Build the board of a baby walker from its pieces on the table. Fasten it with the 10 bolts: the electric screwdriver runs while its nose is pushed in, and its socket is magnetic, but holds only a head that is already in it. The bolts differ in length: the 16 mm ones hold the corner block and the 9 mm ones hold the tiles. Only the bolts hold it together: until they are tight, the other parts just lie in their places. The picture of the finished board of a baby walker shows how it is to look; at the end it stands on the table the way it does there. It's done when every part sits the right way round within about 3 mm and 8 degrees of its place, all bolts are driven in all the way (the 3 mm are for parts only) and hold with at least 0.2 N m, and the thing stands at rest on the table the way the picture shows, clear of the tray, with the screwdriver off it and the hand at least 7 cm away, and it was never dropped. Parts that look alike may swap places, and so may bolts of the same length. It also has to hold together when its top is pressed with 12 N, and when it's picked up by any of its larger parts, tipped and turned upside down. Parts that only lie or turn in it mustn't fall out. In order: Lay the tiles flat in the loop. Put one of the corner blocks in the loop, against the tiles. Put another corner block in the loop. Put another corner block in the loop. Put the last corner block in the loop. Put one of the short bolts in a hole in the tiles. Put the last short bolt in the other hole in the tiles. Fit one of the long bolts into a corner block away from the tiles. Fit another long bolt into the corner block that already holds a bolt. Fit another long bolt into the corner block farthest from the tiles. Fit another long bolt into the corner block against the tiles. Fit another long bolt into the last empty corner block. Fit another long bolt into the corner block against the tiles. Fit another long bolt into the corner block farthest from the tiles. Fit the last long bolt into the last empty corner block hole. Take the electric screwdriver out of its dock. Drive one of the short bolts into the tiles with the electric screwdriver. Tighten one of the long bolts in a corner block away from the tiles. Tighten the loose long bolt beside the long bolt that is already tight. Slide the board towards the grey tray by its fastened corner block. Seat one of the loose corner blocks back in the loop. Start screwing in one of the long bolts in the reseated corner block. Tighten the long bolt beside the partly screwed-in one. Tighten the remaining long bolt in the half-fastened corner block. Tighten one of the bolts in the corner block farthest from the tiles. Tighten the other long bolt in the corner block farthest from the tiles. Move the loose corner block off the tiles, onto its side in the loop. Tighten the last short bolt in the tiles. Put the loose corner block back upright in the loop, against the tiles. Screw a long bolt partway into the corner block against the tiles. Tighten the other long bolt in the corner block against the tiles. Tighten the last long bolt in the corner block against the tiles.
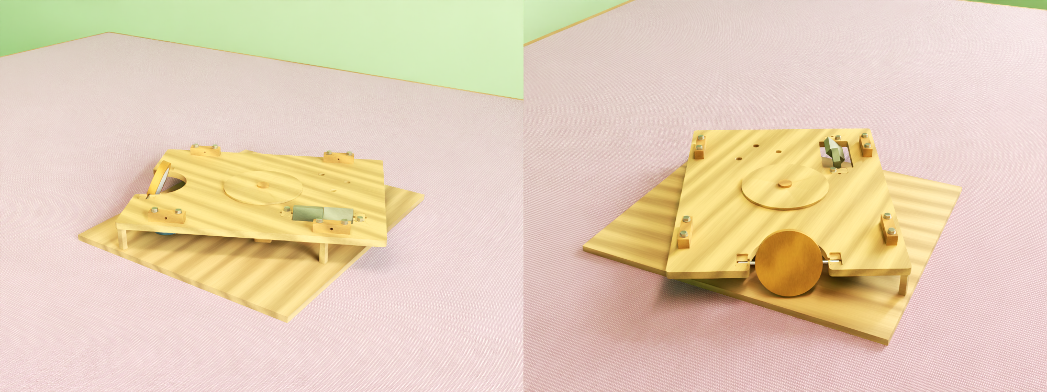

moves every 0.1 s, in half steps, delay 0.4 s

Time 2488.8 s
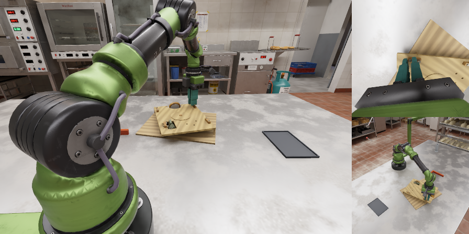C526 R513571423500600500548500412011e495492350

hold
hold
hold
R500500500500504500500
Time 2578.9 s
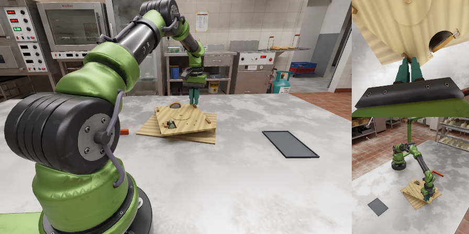C526 R515571424501600500407501536011e487493354

R500500500500466500500
R500500500500466500500
R500498500500466500500
R500498500500464500500
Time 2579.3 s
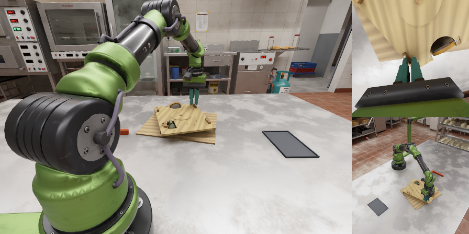C526 R515571424501600500402501519011e487493354

R500498500500466500500
R499500499500466500500
R499500499500466500500
R503500500500466500500
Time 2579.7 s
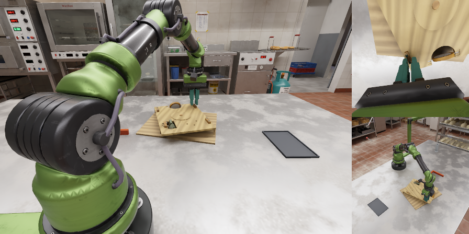C526 R515571424500600500400500494011e488493354

R501500501500466500500
R500502500500466500500
R500502500500466500500
R500500500500466500500
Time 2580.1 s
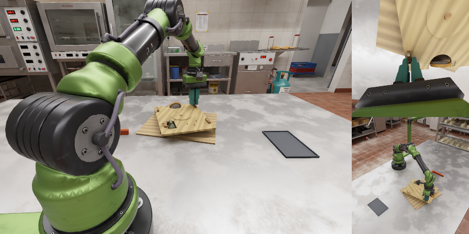C526 R515571424500600500405500468011e489492353

R499500501499468499500
R501500501499476499500
R499500501500484500500
hold
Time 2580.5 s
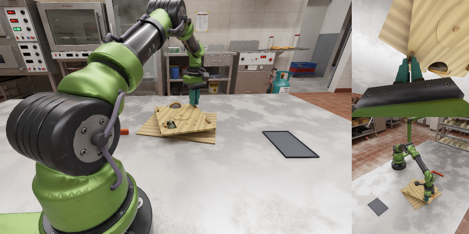C526 R515571424500600500416500445011e490492353

R500500500500498500500
hold
hold
hold
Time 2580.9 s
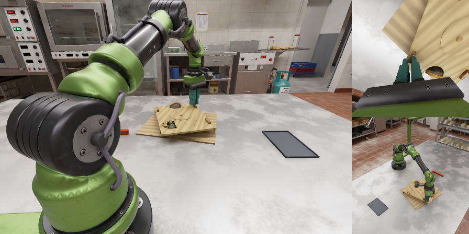C526 R515571424501600500428500431011e491493353

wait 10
R501500496
hold
R501498499
hold
hold
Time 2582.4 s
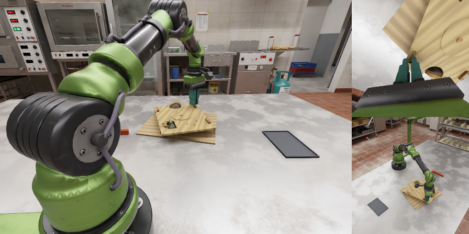C526 R515571424501600500428500430011e491493353

hold
hold
hold
hold
hold
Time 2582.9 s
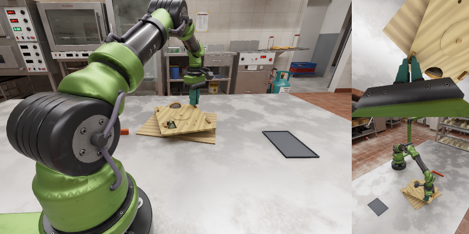C526 R515571424501600500428500430011e491492352

hold
hold
hold
hold
R500500500500500500489
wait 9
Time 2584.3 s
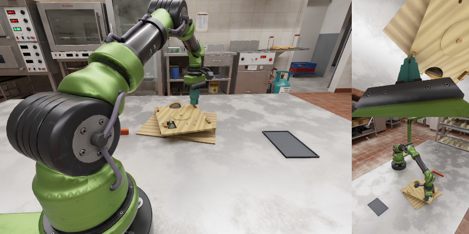C526 R515571424501600500429501430005e491492353

hold
hold
hold
R500502497
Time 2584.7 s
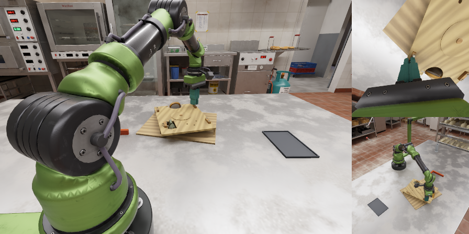C526 R515571424501600500429501430004e491492353

R500506497
R500508497
R498512496
R498516496
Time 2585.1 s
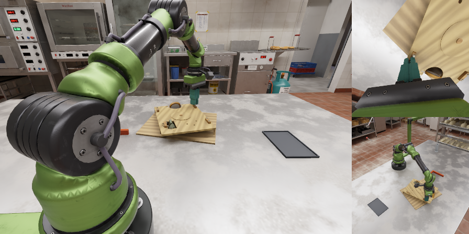C526 R515571424501600500429501430004e491492353

R497518494
R497522494
R497522492
R497524492
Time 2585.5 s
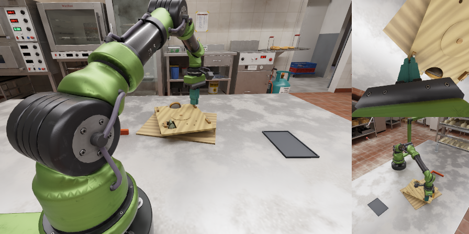C526 R515571424501600501429501430004e491492352

R497526492
hold
hold
hold
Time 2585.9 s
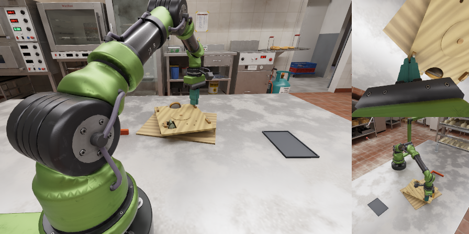C526 R515571424502600501429502430005e491491352

hold
hold
R498528490
R497530489
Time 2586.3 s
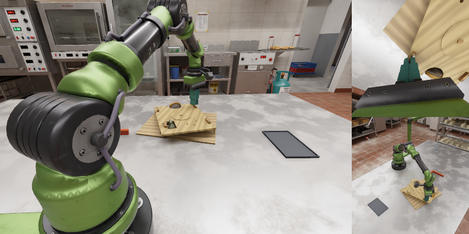C526 R515571424502600502429502430005e491491352

R495534490
R494536489
hold
hold
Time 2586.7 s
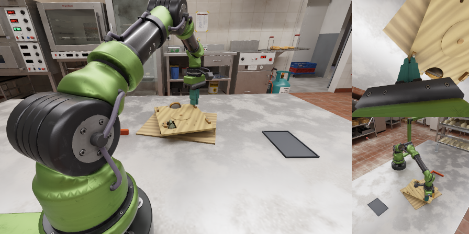C526 R515571424502600502429503430005e491491352

hold
hold
hold
hold
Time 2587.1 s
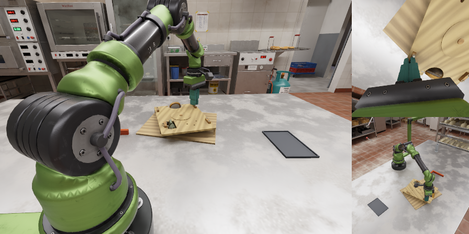C526 R515571424502600502429503430005e491491352

R494538489494510503500
R495538487494522503500
R497538489494530503500
R497538489494530503500
